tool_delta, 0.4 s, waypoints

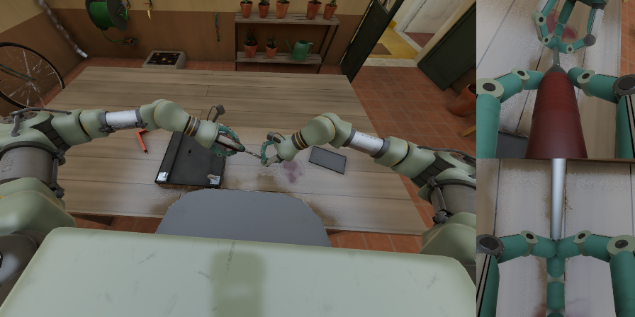R 96 526 325, -64 77 4, 42 30 86, 0, tips 0 -8 132, 7 4 132, -6 4 132. L -5 450 332, 82 56 -5, 41 -66 -63, 25, tips 0 22 145, 15 -12 144, -18 -7 144. Base. Camera 1364, 0 85 53, 100 0 0

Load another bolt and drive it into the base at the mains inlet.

R501498498494489500500t500503499i496498497m503498498 L500500500500500495485t501479488i476520480m526512483
